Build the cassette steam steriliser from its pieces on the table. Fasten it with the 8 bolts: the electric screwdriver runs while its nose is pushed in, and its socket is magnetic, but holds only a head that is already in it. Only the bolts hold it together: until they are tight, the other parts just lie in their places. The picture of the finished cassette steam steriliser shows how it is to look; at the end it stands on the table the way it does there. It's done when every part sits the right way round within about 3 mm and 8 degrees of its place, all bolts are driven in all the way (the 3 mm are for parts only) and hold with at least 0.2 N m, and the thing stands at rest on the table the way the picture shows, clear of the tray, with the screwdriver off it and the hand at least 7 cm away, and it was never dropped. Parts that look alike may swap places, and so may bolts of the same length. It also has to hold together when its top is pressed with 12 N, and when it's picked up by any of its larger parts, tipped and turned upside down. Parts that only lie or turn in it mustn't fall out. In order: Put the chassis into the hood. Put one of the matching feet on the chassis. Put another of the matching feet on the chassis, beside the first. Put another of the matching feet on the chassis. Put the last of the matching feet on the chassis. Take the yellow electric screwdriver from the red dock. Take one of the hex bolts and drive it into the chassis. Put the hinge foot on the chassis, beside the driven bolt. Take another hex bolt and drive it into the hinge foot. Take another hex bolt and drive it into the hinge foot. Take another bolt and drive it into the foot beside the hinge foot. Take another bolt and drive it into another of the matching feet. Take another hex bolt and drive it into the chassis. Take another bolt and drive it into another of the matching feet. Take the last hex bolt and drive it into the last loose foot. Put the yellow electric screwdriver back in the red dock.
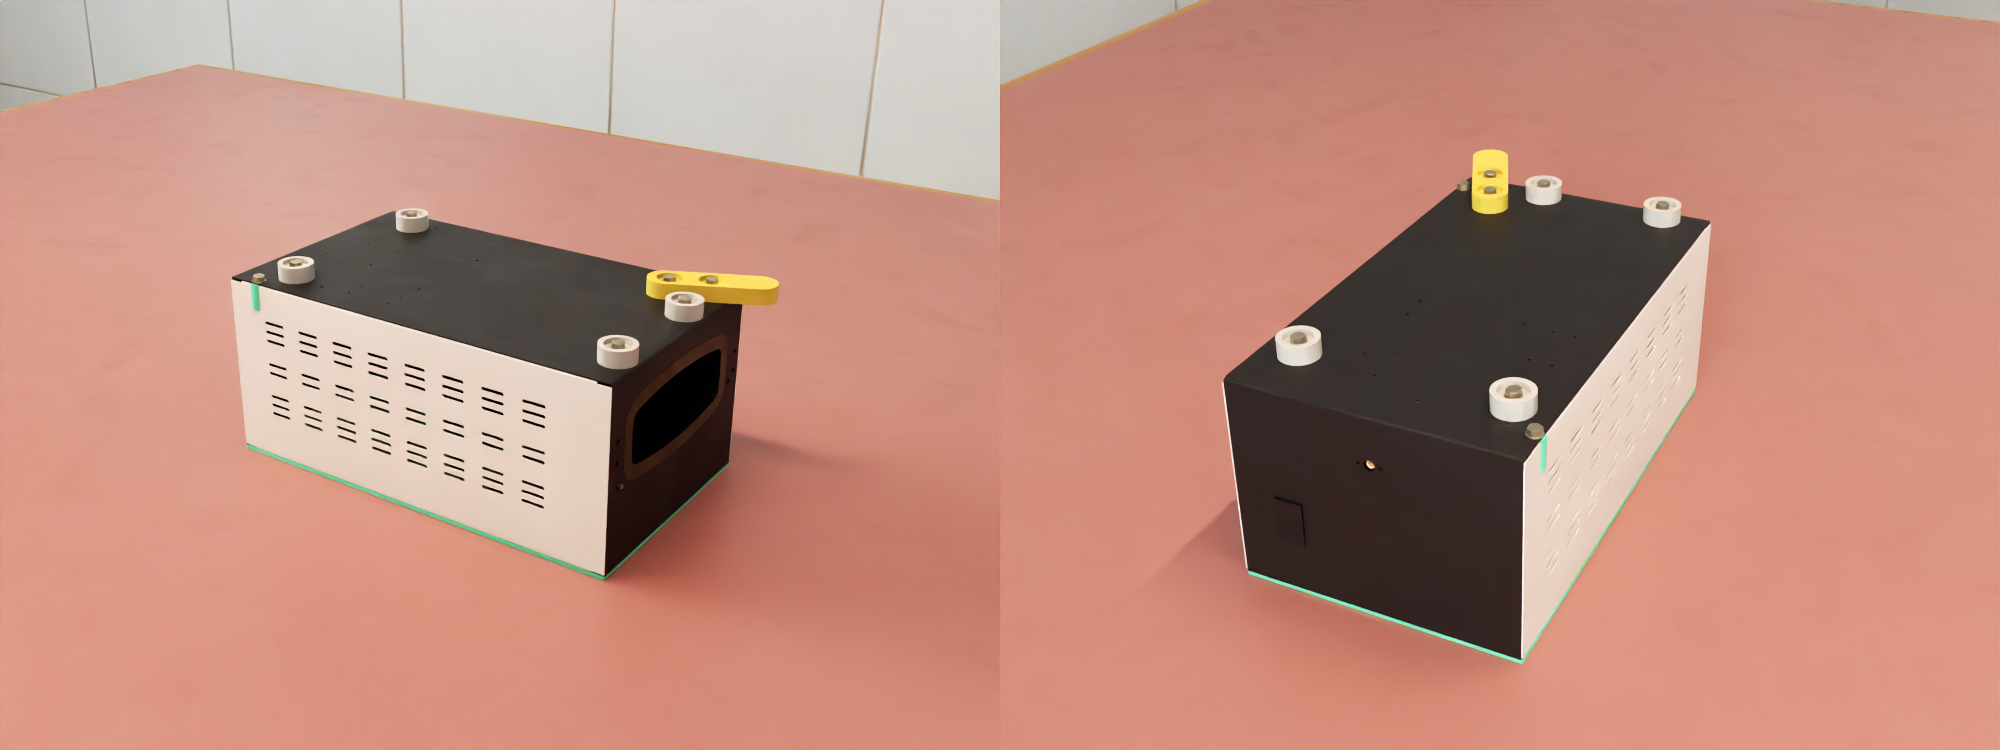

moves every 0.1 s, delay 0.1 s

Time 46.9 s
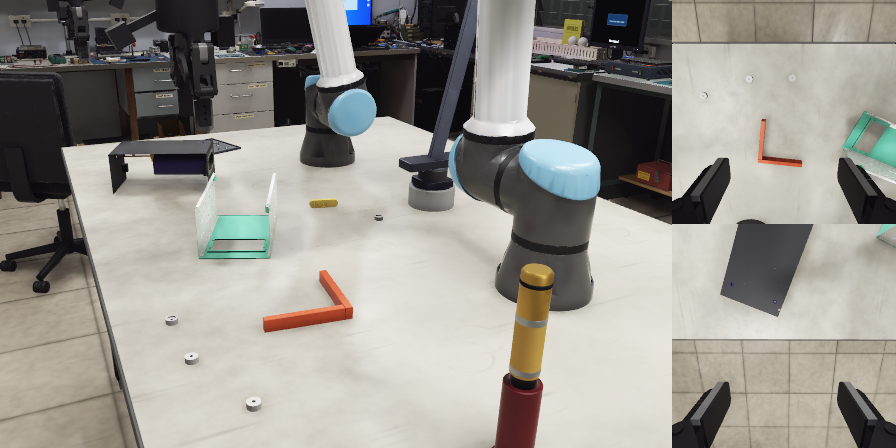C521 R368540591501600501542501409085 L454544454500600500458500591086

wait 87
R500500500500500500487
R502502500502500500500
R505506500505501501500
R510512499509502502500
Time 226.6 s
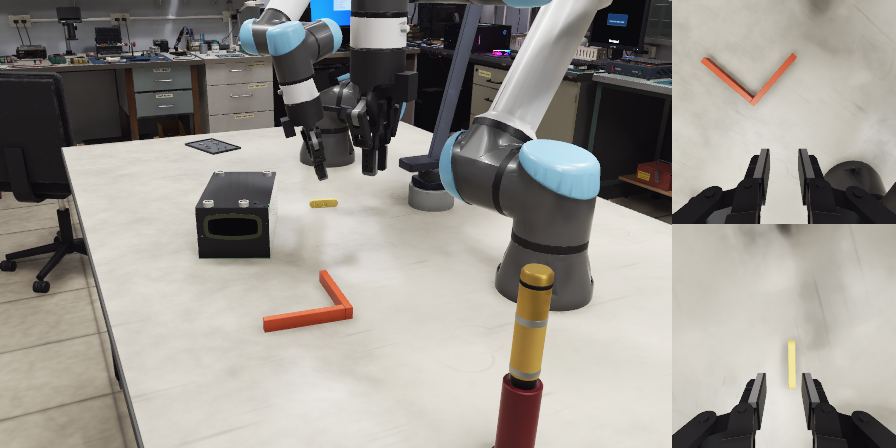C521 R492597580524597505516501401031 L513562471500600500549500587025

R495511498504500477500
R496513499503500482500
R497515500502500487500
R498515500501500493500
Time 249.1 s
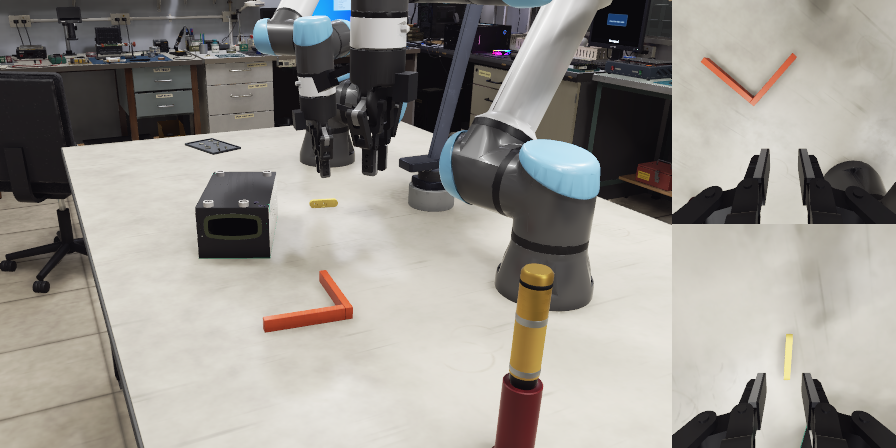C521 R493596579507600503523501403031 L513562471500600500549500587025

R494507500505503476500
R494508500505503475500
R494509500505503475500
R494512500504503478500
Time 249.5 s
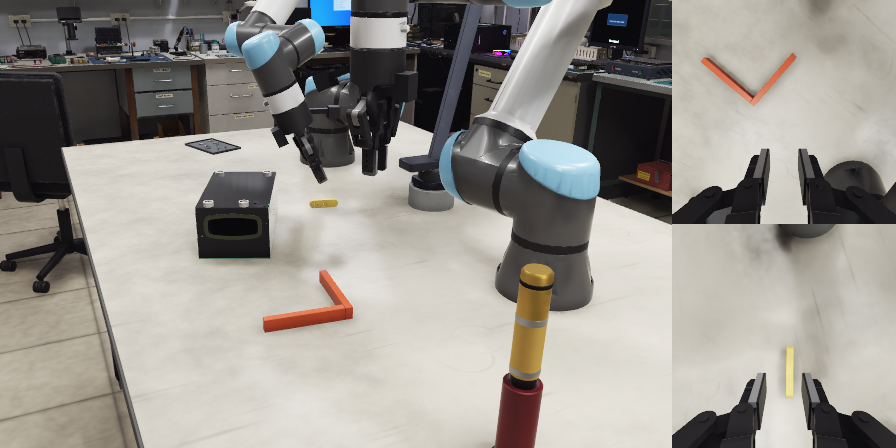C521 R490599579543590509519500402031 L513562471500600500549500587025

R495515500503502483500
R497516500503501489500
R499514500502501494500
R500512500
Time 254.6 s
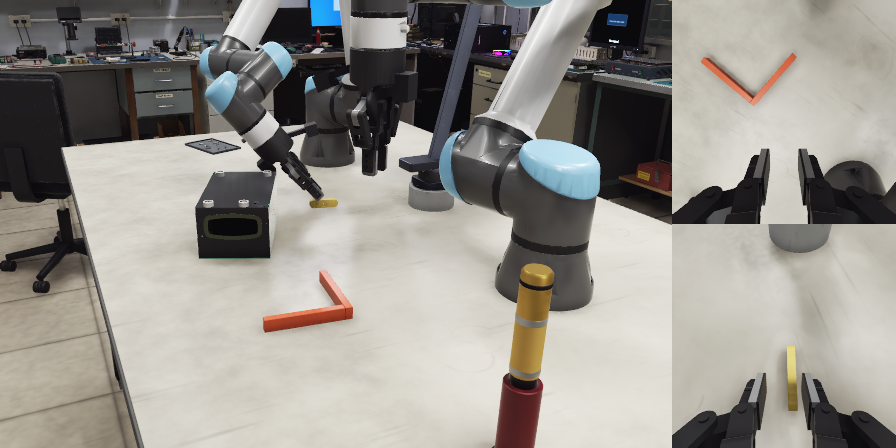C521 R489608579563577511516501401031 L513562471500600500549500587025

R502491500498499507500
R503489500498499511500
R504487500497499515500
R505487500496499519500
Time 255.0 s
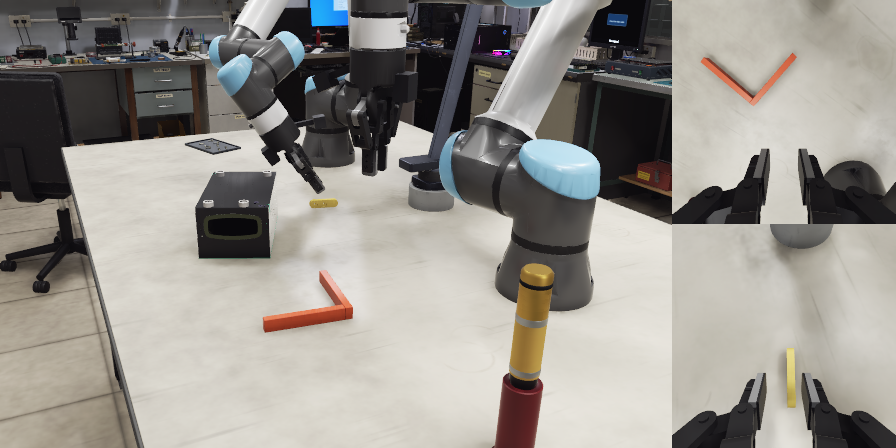C521 R490604579553584510517501402031 L513562471500600500549500587025

R505488500496498522500
R505488500496498523500
R506488500496498522500
R505490500496499519500
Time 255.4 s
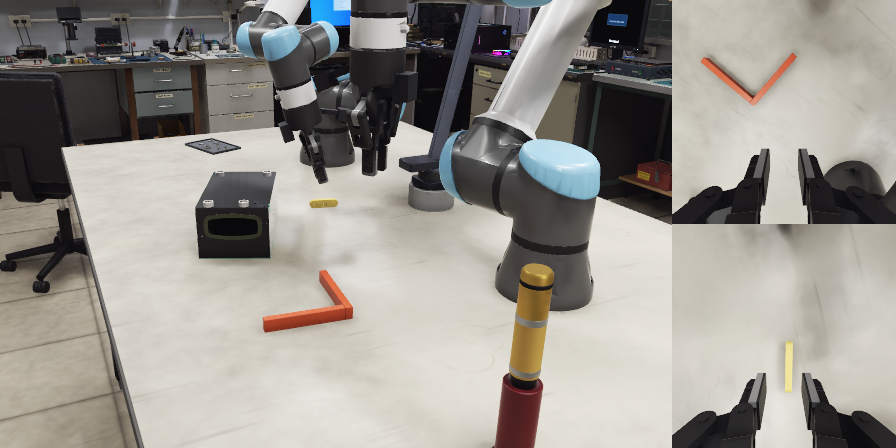C521 R491599579527596506520501402031 L513562471500600500549500587025

R504492500497499516500
R502495500498499511500
R501496500499499507500
R501498500500500504500
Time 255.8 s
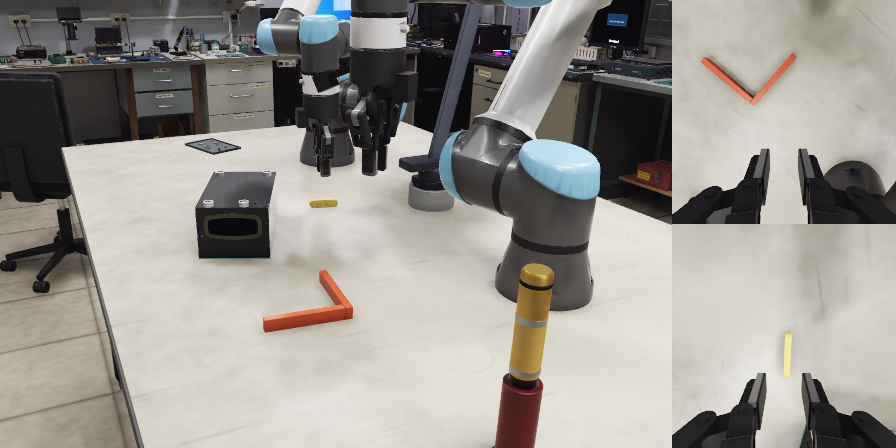C521 R493595579503600501521501402031 L513562471500600500549500587025

hold
hold
hold
hold
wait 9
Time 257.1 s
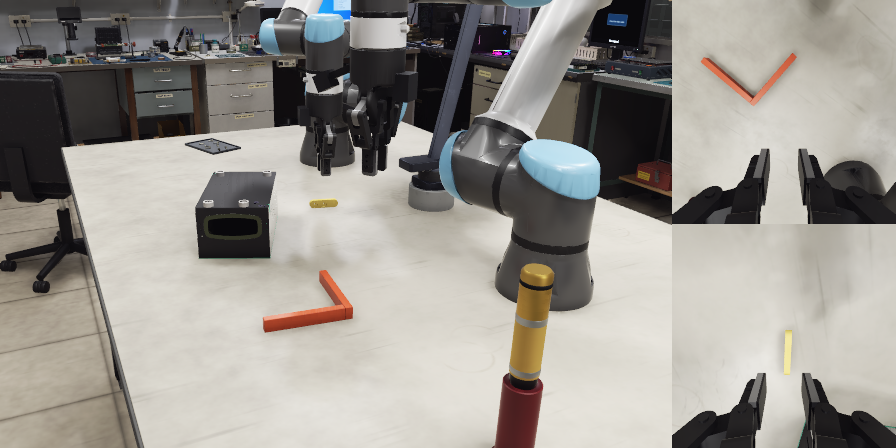C521 R493595579500600501521501402031 L513562471500600500549500587025

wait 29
R500501501500500497500
R501502501501500493500
R502504501502500489500
R503506502504500484500
R504507503505500479500
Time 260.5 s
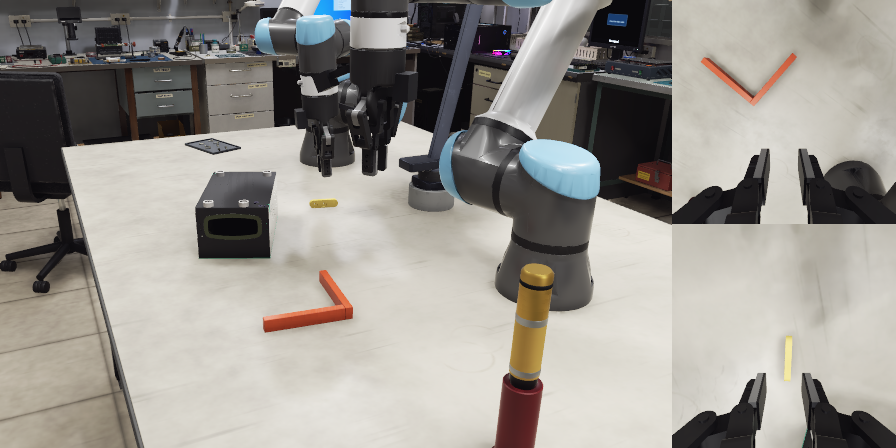C521 R494596579509600503521501402031 L513562471500600500549500587025

R505508503505500475500
R504508502505500474500
R504509502505500476500
R504512502504500480500
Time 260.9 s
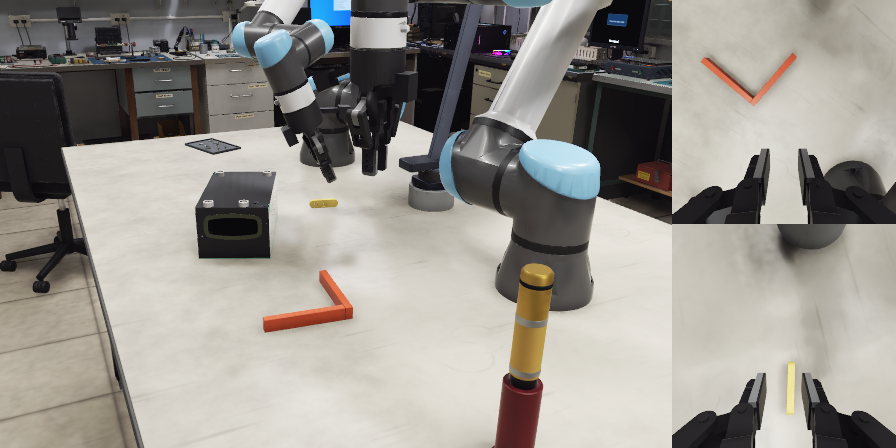C521 R496599580542590510522501402031 L513562471500600500549500587025

R503515501503500484500
R501516501503500490500
R500514500501500496500
R501511500500500498500
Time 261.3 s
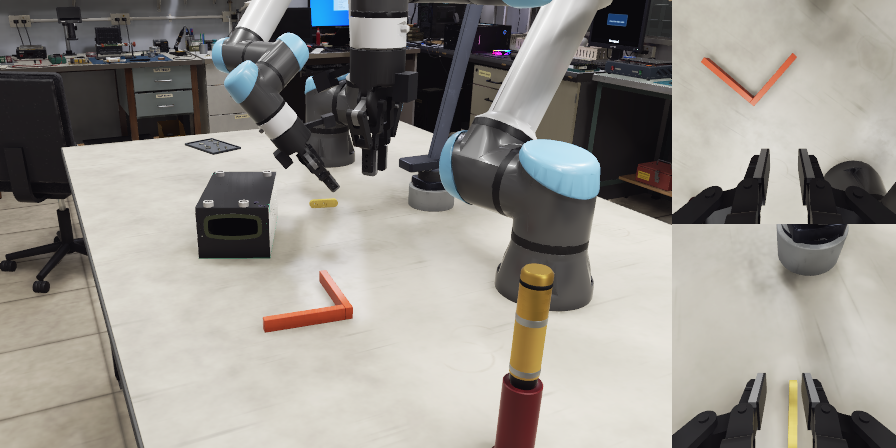C521 R497605581562577514522501402031 L513562471500600500549500587025

R501508500
hold
hold
hold
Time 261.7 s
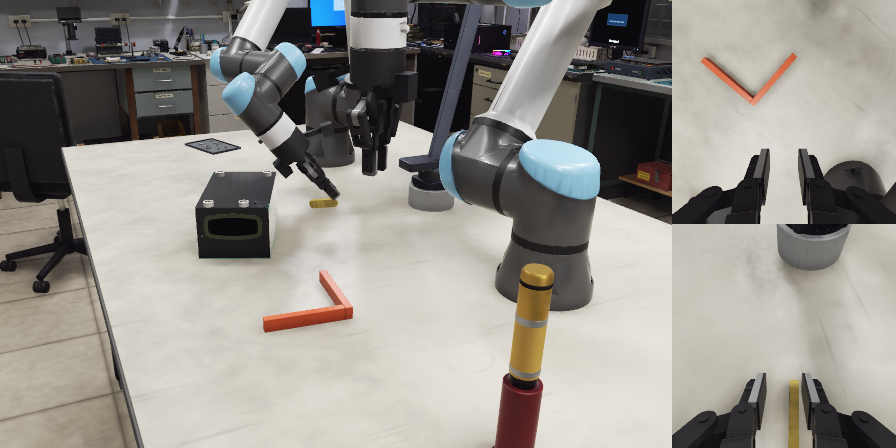C521 R497608581563576515522501402031 L513562471500600500549500587025

hold
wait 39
R499498500500500501500
R499496500
R499493500499500504500
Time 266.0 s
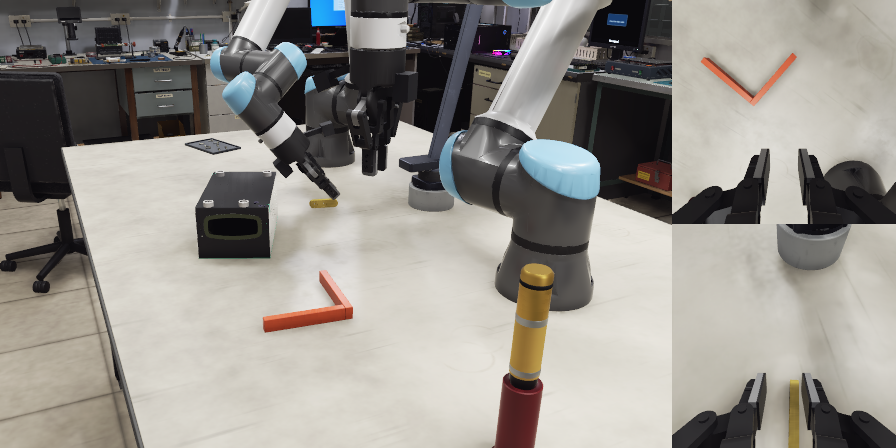C521 R497608581563577514522501402031 L513562471500600500549500587025

R499491499499500507500
R498488498498500511500
R497487498497500515500
R497487498496500519500
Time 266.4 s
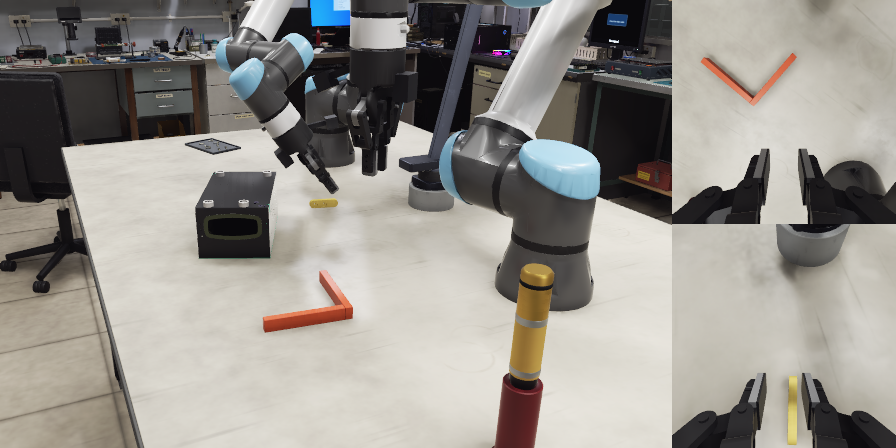C521 R496604580555583513522501402031 L513562471500600500549500587025

R496487497495499522500
R495488497495499523500
R496489498495500522500
R496491498496500519500
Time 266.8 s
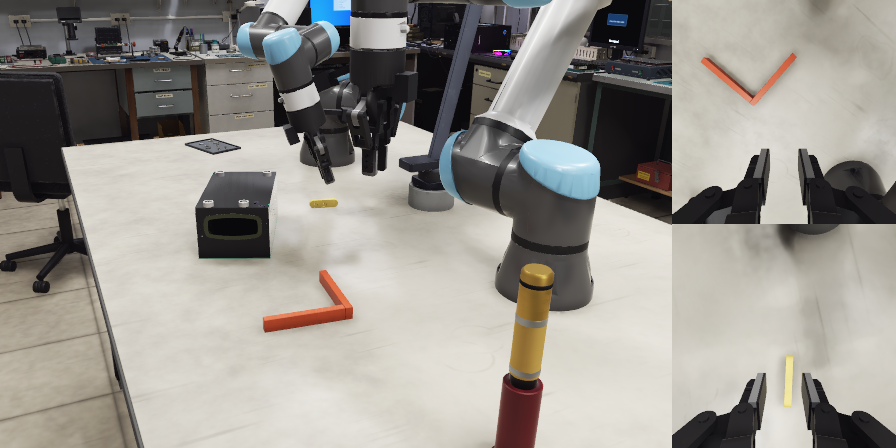C521 R495599579531595508522501403031 L513562471500600500549500587025

R497492498497500516500
R498495498498500511500
R499496499498500507500
R499498499499499504500
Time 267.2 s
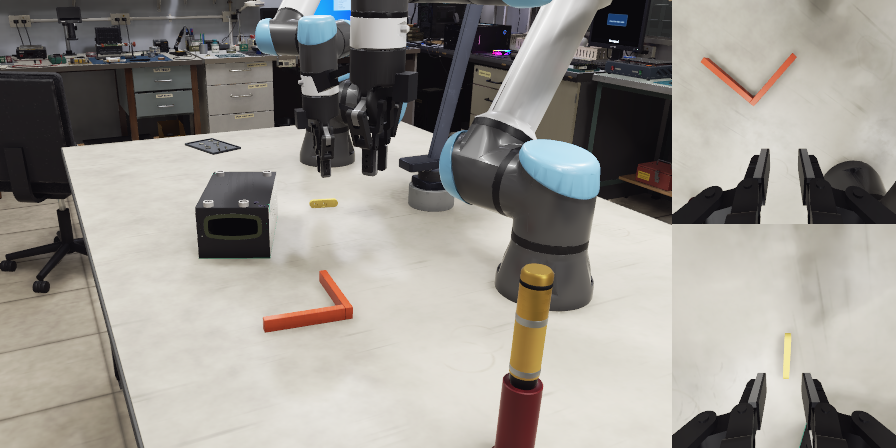C521 R493595578503600502522501402031 L513562471500600500549500587025

hold
R500500500
hold
hold
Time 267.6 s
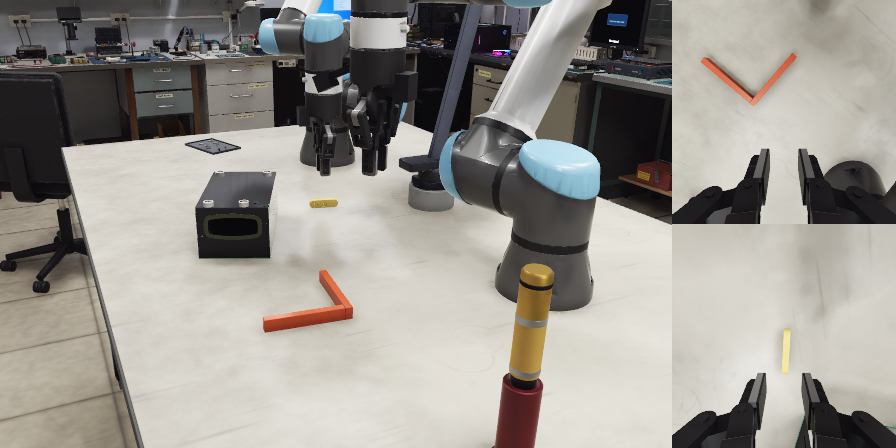C521 R493595578500600501523501403031 L513562471500600500549500587025

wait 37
R500501500
R501501500501500497500
R502502501502500492500
R502504502503500488500
R503506503504500483500
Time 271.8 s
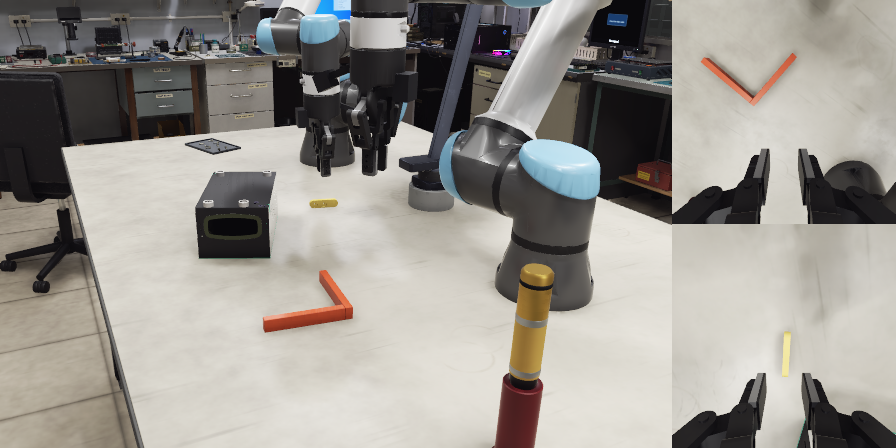C521 R493595578503600502523501403031 L513562471500600500549500587025

R504507503505500478500
R505508503505501475500
R505509503505501474500
R505510503505500476500
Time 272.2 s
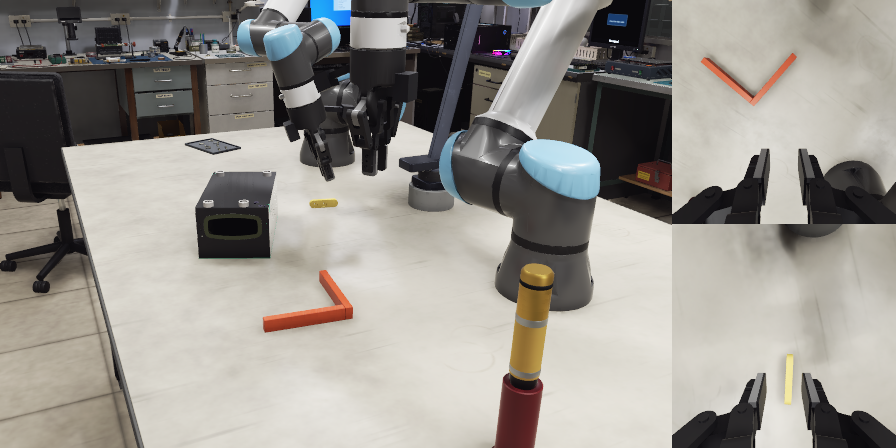C521 R495598580534593509522501403031 L513562471500600500549500587025

R503513502504500481500
R502516502504500486500
R501515501502500492500
R500514500501500496500
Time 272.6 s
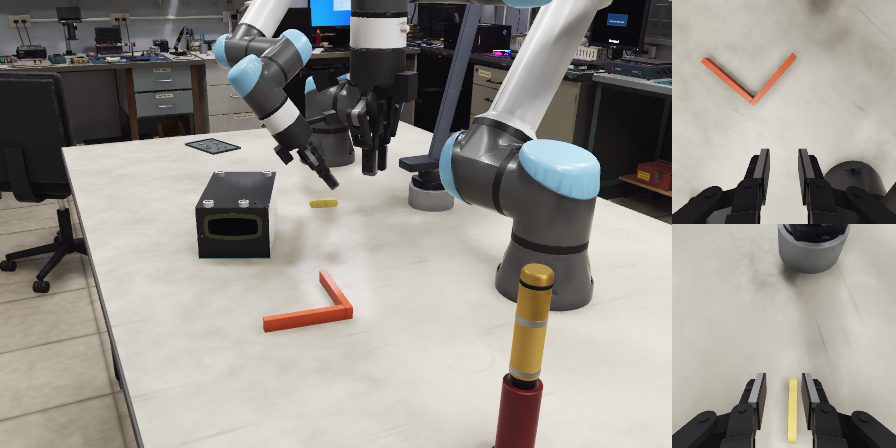C521 R497604581560579515522501403031 L513562471500600500549500587025

R500511500
R500507501
hold
R500501500500500500500
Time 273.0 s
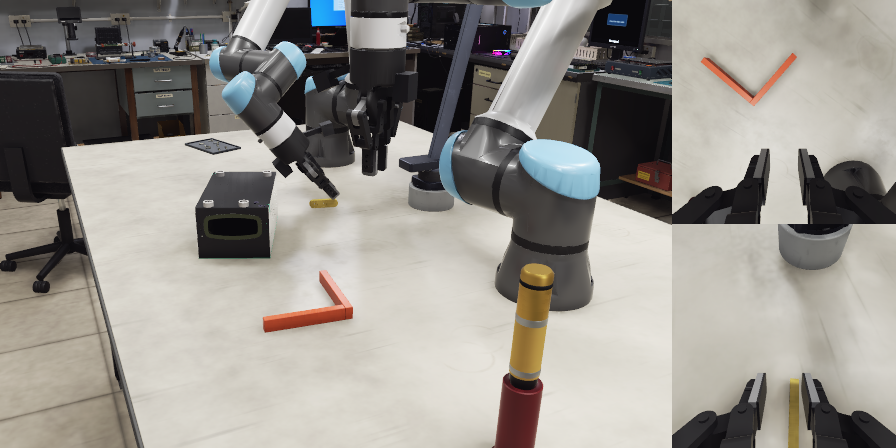C521 R497608581563576515523501403031 L513562471500600500549500587025

hold
hold
hold
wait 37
R500499500 L501500498
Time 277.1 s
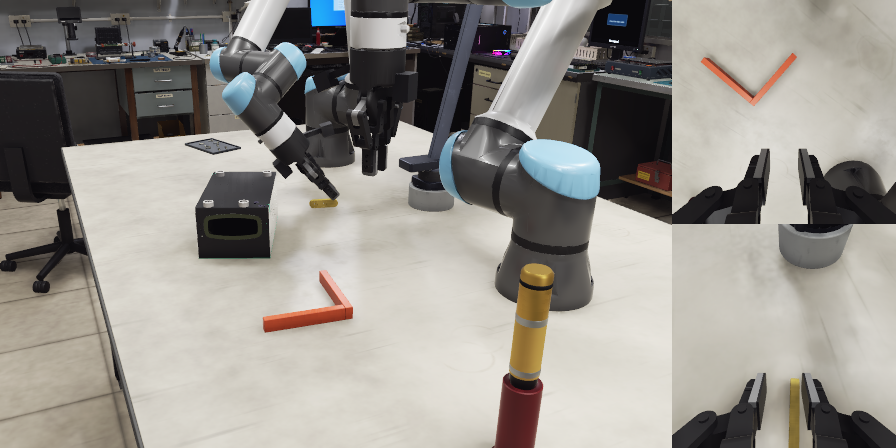C521 R497608581563576515523501403031 L513562471500600500549500587025

R499496501 L502499493
R497492503500500501500 L504497486
R492487506499500503500 L506495477
R485483511499500505500 L509493467
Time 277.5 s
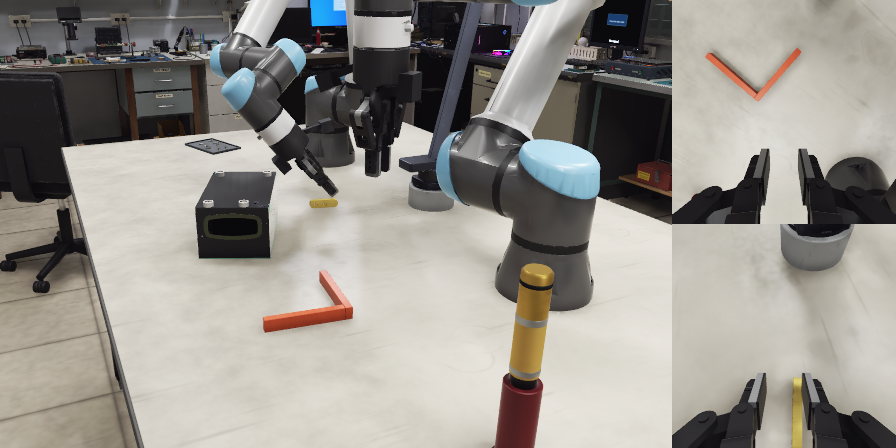C521 R496607581562577515522501403031 L514561468500600500549500587025

R478478517498500508500 L512492459
R473475522498500510500 L514491453
R468473526498500511500 L515490450
R464473528498499512500 L518490449
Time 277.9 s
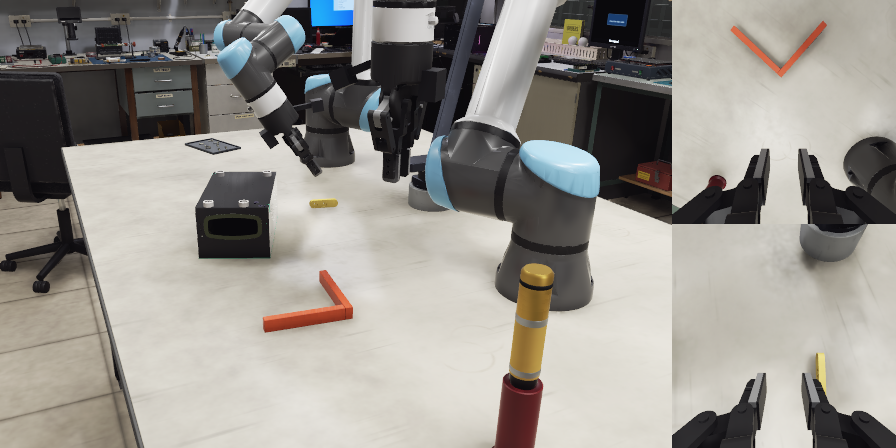C521 R486596590552585512522500402031 L520557448499600501549500587025

R463473528499499513500 L520490450
R464473528499500513500 L522490452
R464473529498500513500 L524489453
R464473530498499514500 L526490454
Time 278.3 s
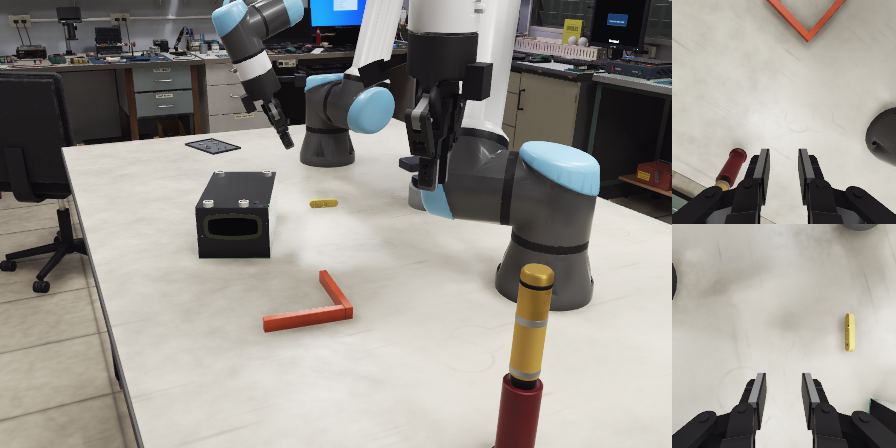C521 R470584602536593507521500402031 L529553427499600501549499587025

R465472529499499514500 L527491455
R466472528499500513500 L527491459
R465473528499500512500 L524492465
R466475528499499512500 L520494472
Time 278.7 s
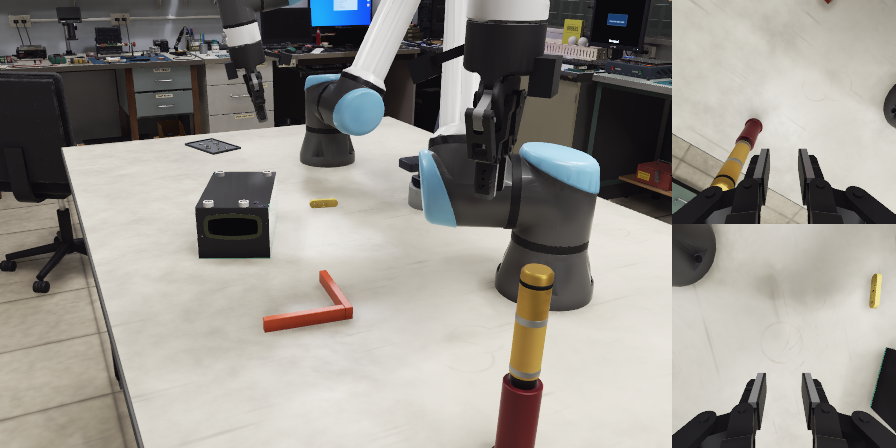C521 R455572614517598503522500402031 L541549408499600501549500587025

R470477524499499511500 L515496480
R477481518499500509500 L509497488
R484488513500500506500 L503498495
R489493509500500504500
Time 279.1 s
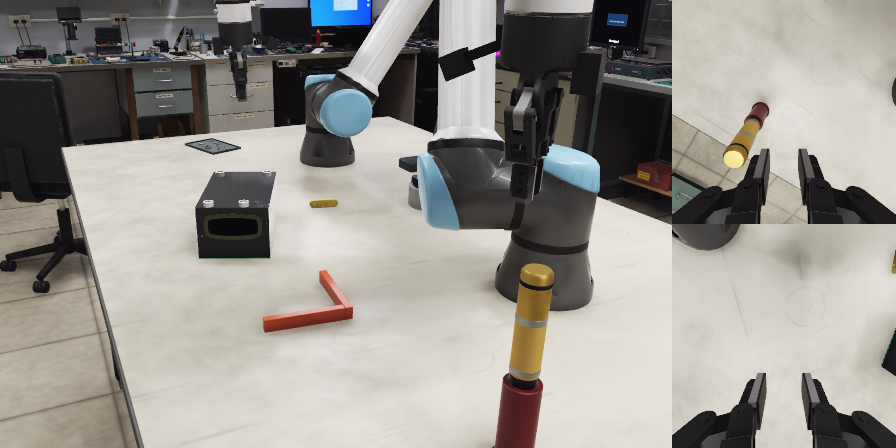C521 R444563623503600501522500402031 L546547401500600500549500587025

hold
hold
R500500500 L500500500
hold
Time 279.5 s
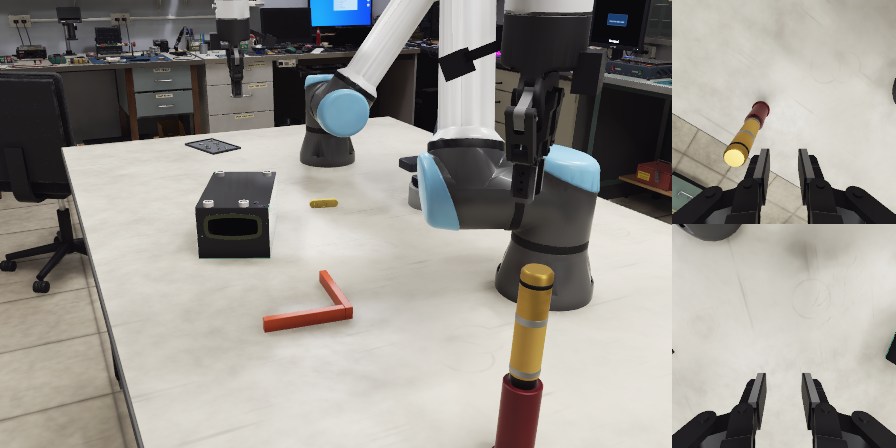C521 R442562625501600501522500402031 L546547401500600500549500587025

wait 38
R501500499
R504502496
R509506492500499500500
R516510487500498500500
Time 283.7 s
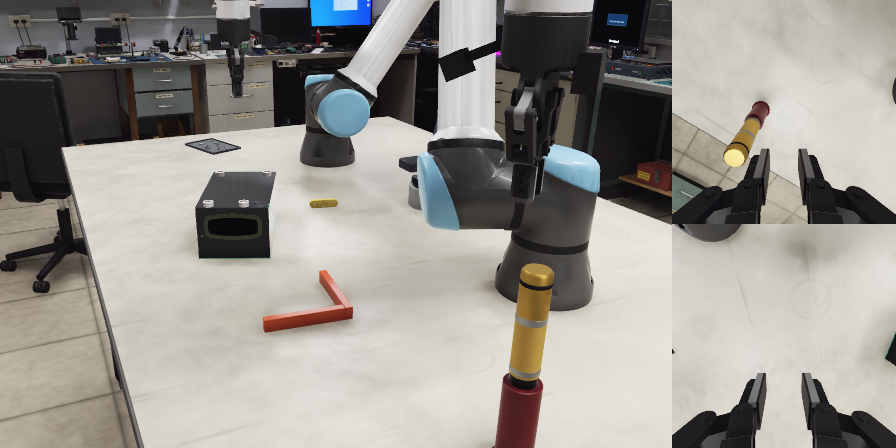C521 R443563624501600501522500402031 L546547401500600500549500587025

R522514481500497500500
R528517476500497500500
R532520472500497500500
R534522470500496500500
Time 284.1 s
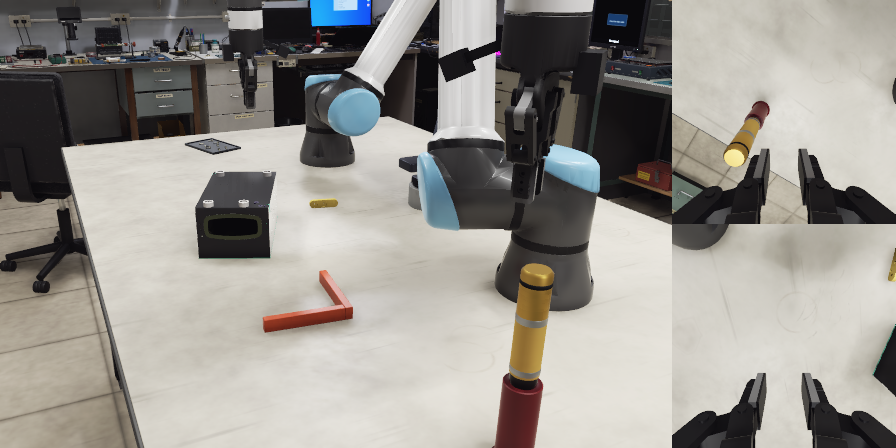C521 R452568616501600501526501403031 L546547401500600500549500587025

R536524469499496500500
R536523469499496500500
R536523469499496500500
R536523468499496500500
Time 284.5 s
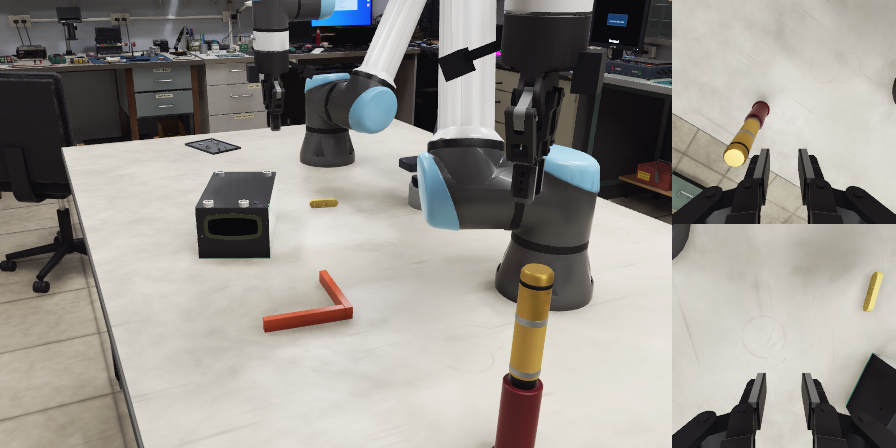C521 R466578603500600502531502405031 L546547401500600500549500587025

R536522468498496499500
R535522470498496499500
R534521471499496499500
R529517475499497500500
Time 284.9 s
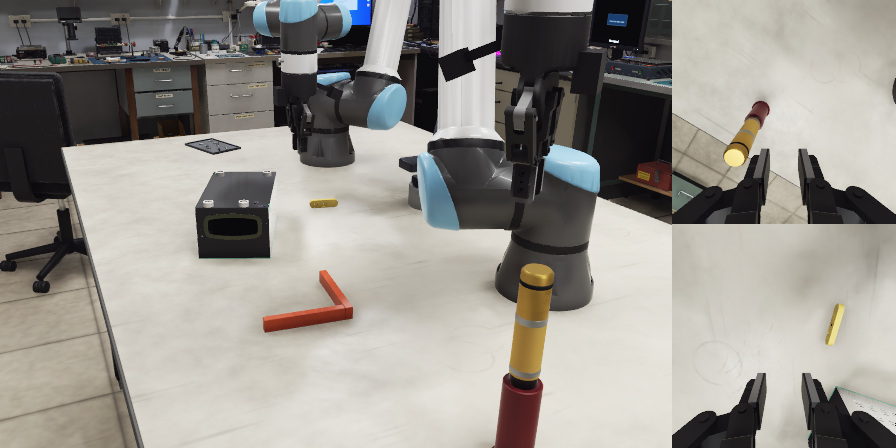C521 R482588590499600502537502407031 L546547401500600500549500587025

R523514480498497500500
R515510486498498499500
R509506491
R504502496
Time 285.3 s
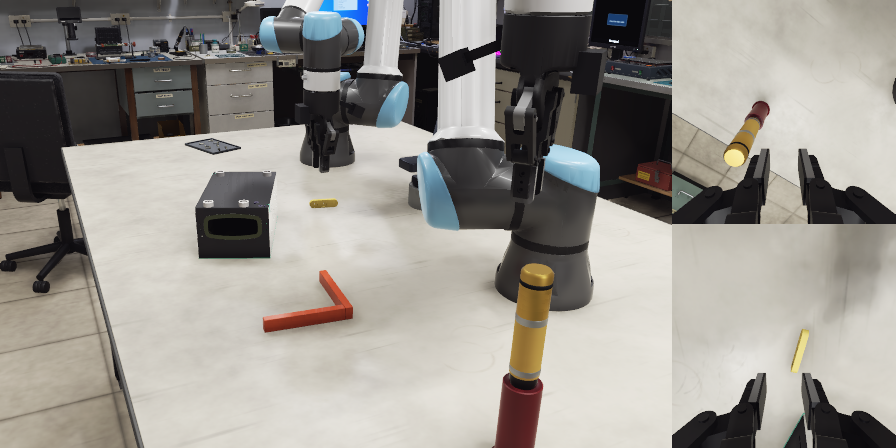C521 R492594581499600502541502409031 L546547401500600500549500587025

hold
hold
R500500500
hold
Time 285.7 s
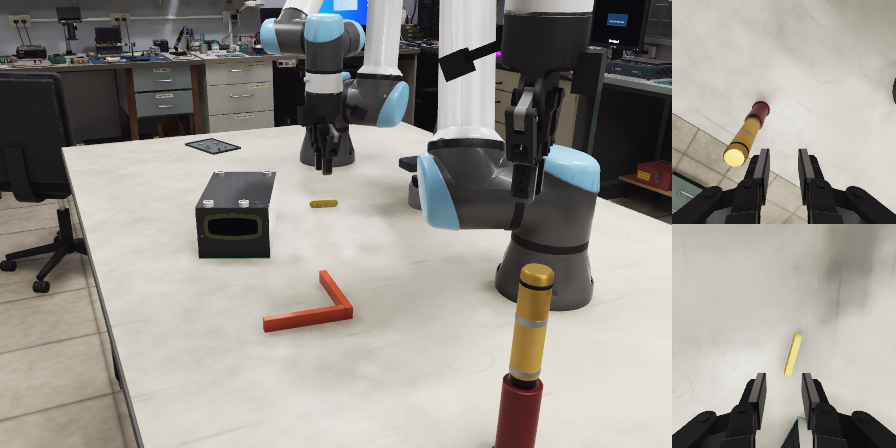C521 R493595580500600501541501409031 L546547401500600500549500587025

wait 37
R498499501
R494496503500499500500
R488493506
R481490509
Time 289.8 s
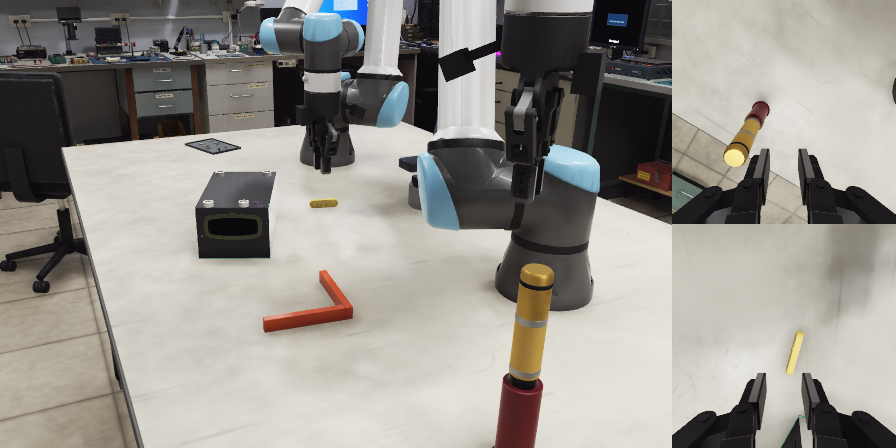C521 R492594581500600501541501409031 L546547401500600500549500587025

R473486512
R466482515500499500500
R462479518
R461477519501499501500
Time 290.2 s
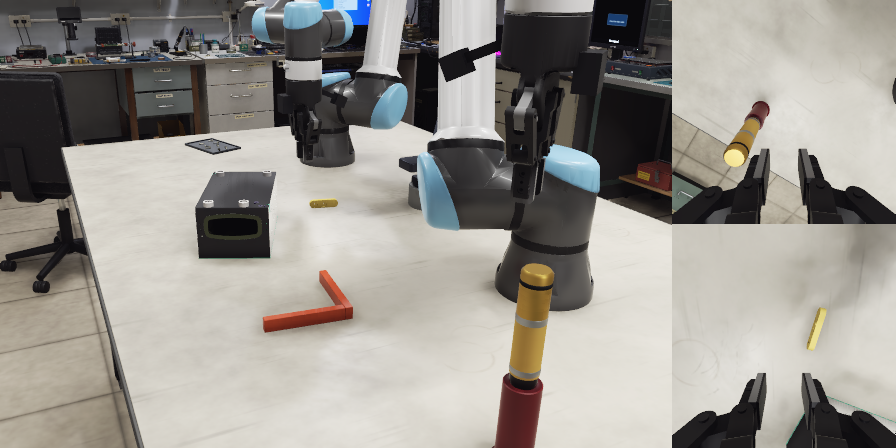C521 R481588586500600500542500409031 L546547401500600500549500587025

R459476520501499501500
R459477521501498500500
R458477521
R458476521501499501500
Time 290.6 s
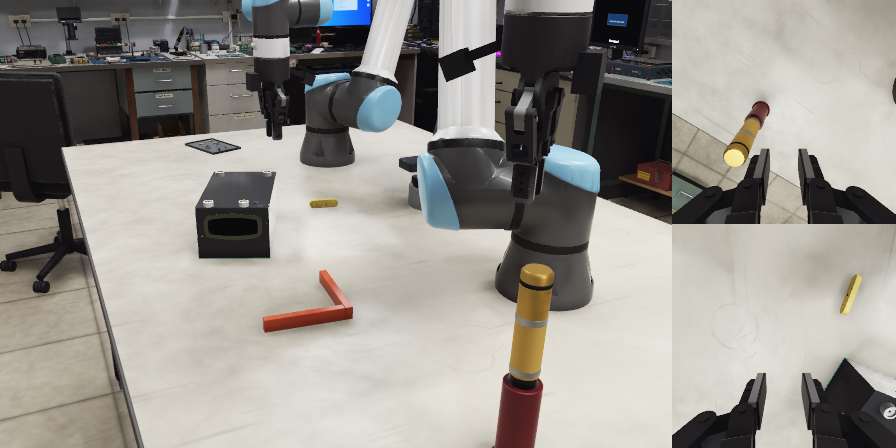C521 R464578595501600500544500410031 L546547401500600500549500587025

R459476520501499501500
R458477520
R457478521502499500500
R458478521
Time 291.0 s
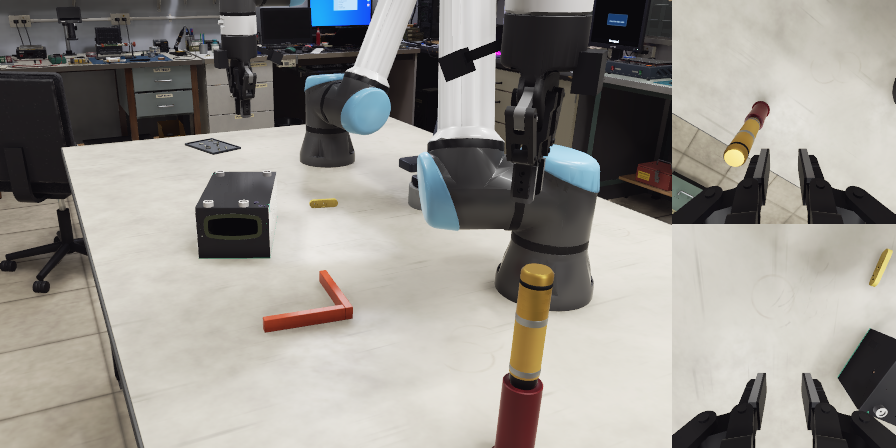C521 R446568604501600500545500411031 L546547401500600500549500587025

R457477520501498501500
R457477520
R459478520501499500500
R459478520501499500500
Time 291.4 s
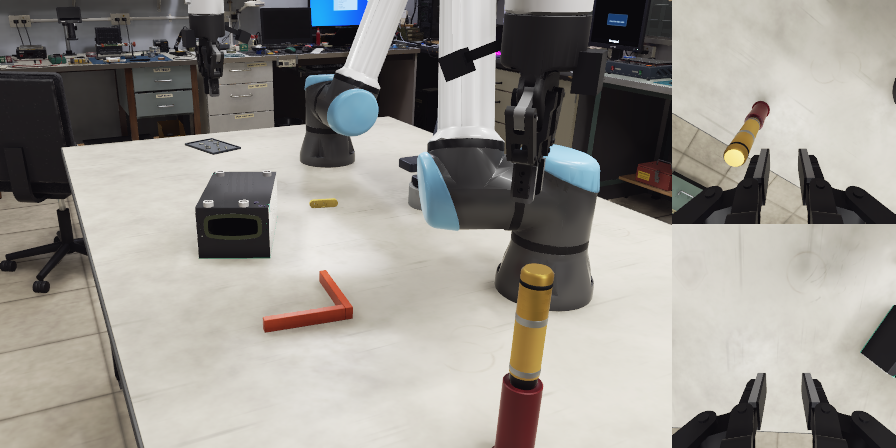C521 R430559611501600500547500412031 L546547401500600500549500587025

R463480518
R469483514
R476487511500499500500
R484492508
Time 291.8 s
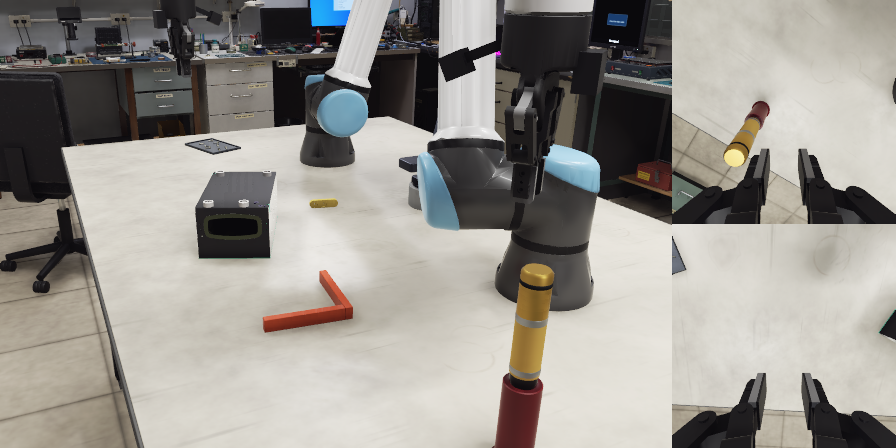C521 R412549620501600501548500412031 L546547401500600500549500587025

R491496505
hold
R499499500
hold
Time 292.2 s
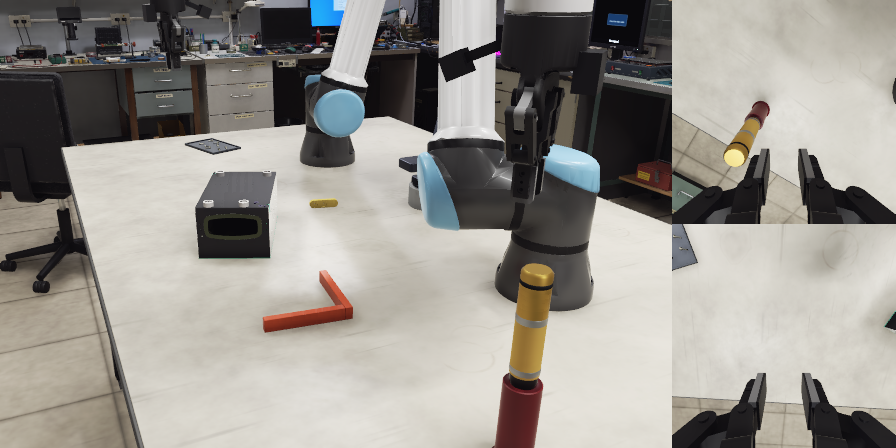C521 R407547622501600500549500413031 L546547401500600500549500587025

R500500500
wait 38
R501501499
R505503498
R511506496
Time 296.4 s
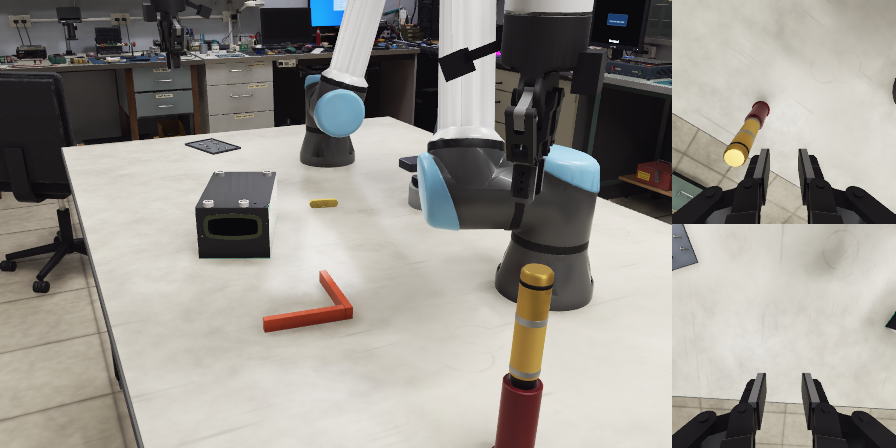C521 R407547622501600501549500413031 L546547401500600500549500587025

R518510492500502500500
R524513488
R531517485500502501500
R537520483500503501500
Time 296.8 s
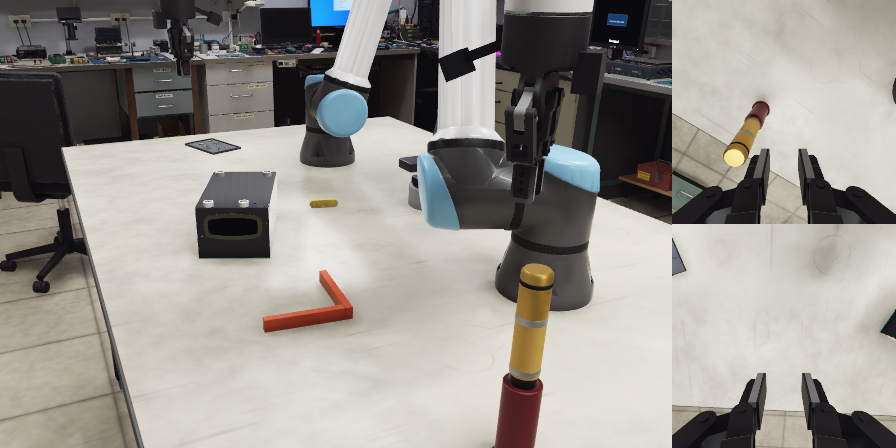C521 R415551619501600501547500412031 L546547401500600500549500587025

R540522481500504500500
R542522480500504499500
R541522480500503500500
R542522479499503500500
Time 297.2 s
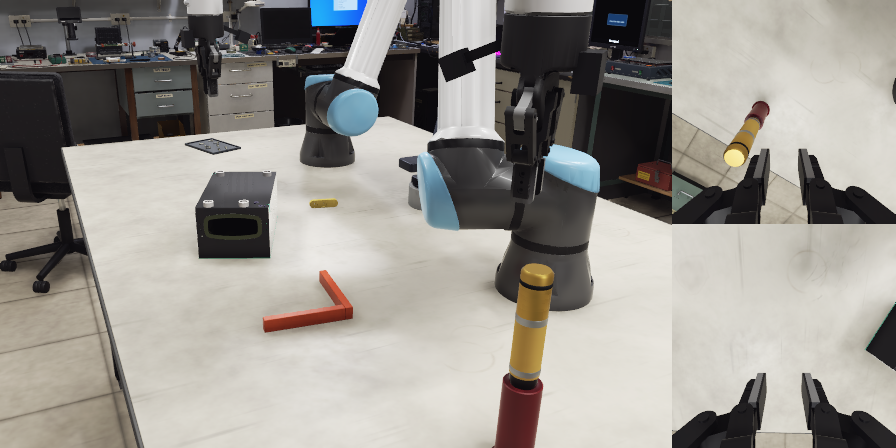C521 R429560612500600502543501410031 L546547401500600500549500587025

R542523479499503500500
R541522480499503500500
R541523480499503499500
R541523480499504499500
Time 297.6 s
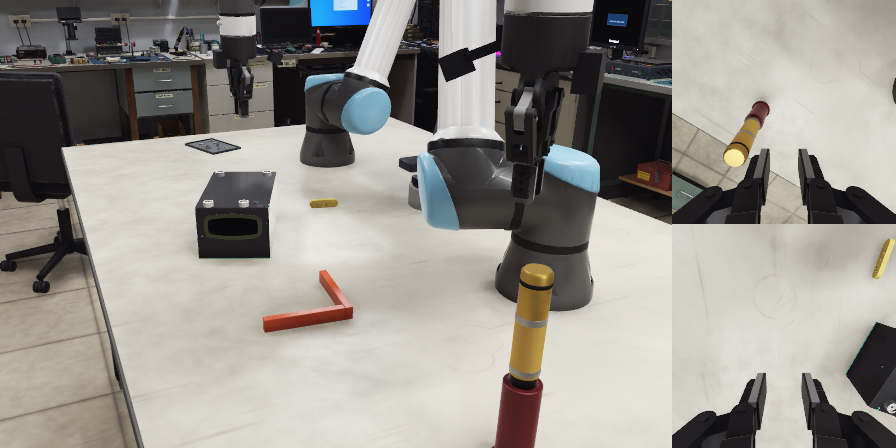C521 R449570602500600502538502408031 L546547401500600500549500587025

R541523481499504500500
R542522480499503500500
R541522479499503499500
R541522479499503499500
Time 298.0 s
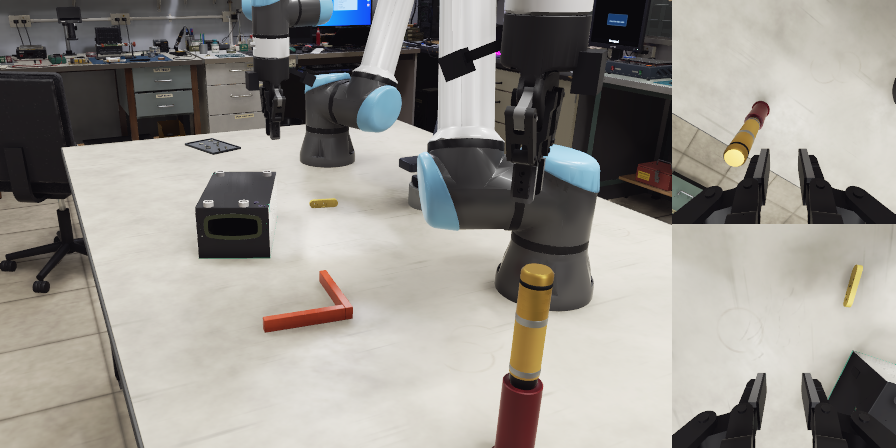C521 R465579595499600502534502406031 L546547401500600500549500587025

R539522480499503499500
R536521482499503499500
R532518484499503499500
R526514487
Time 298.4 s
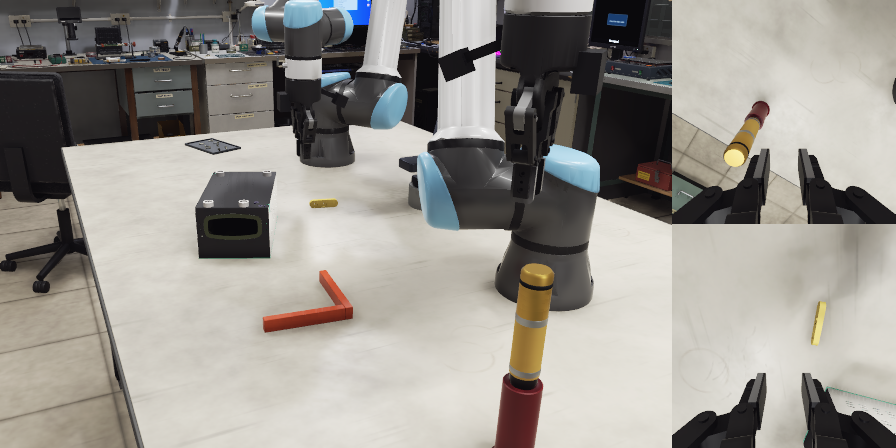C521 R484590585499600502529502404031 L546547401500600500549500587025

R518510490499501499500
R511507494
R505503497
hold
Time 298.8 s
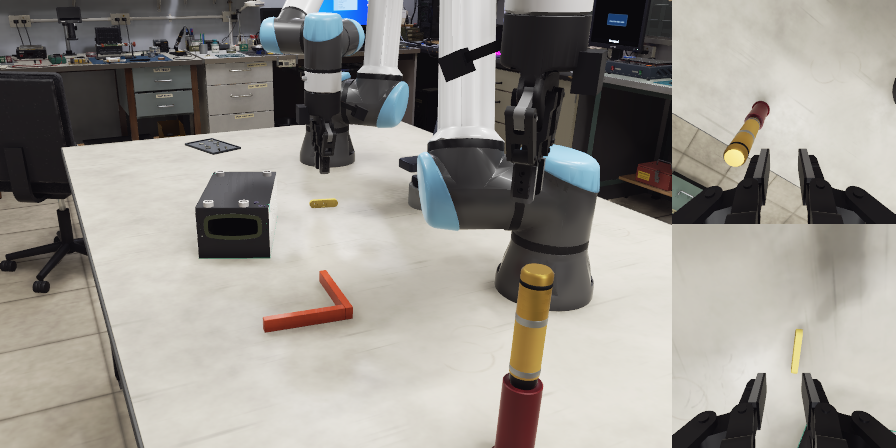C521 R493595581499600502527502404031 L546547401500600500549500587025

hold
hold
hold
hold
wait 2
